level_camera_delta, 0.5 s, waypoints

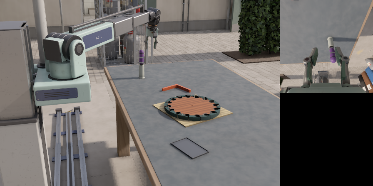R 69 467 2041, -6 98 21, -97 -2 -22, 48. Base. Camera 728, 0 37 93, 100 1 0

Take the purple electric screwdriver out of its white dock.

R442503605477501493500 B500500500
